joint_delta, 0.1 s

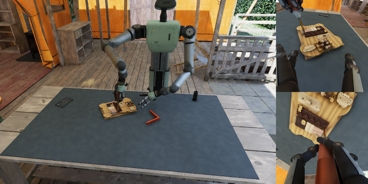R joints 73 48 -92 88 -81 -23 69, 538 -366 164, 6 -23 -97, 49 86 -18, 27, tips 0 -14 143, 23 -5 145, 0 31 146, -23 -1 146. L joints 17 8 -43 72 -52 -4 93, 419 -178 89, 0 -91 -42, -100 0 0, 126, tips 0 76 145, 23 -102 130, 0 -74 147, -23 -102 129. Torso joints 864. Base. Camera 1774 -80 987, -85 -8 -52, -9 100 0

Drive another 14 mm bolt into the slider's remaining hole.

R511495481497510508503485t500520490i500500500m500467488r500497499 L501500500496500502498500t500500500i500498498m500500500 T501 B500500500
